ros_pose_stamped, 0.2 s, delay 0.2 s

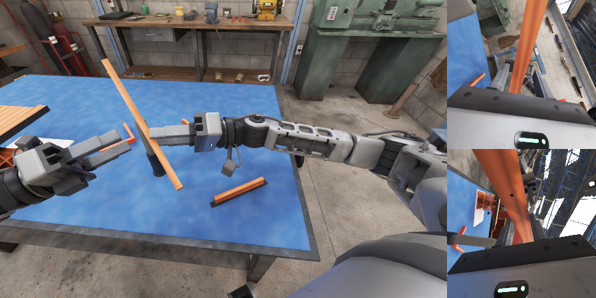R 415 -18 1029, 19 98 10, -50 0 87, 34. L 422 53 1033, 19 -98 11, -50 0 87, 50. Base. Head -23 45. Camera 115 -32 1265, 65 -28 -71, -40 -92 0
right_pose: {position: {x: 0.4145, y: -0.0184, z: 1.0289}, orientation: {x: -0.107, y: 0.661, z: 0.697, w: 0.255}}
right_gripper: {position: 0.0336}
left_pose: {position: {x: 0.4220, y: 0.0532, z: 1.0333}, orientation: {x: 0.660, y: -0.105, z: 0.257, w: 0.698}}
left_gripper: {position: 0.0496}
base: {forward: 0.0000, left: 0.0000, turn_left: 0.000}
head: {pan: -0.409, tilt: 0.784}

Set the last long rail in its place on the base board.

right_pose: {position: {x: 0.4146, y: -0.0186, z: 1.0290}, orientation: {x: -0.107, y: 0.661, z: 0.698, w: 0.255}}
right_gripper: {position: 0.0001}
left_pose: {position: {x: 0.4415, y: 0.0302, z: 1.0450}, orientation: {x: 0.660, y: -0.103, z: 0.258, w: 0.698}}
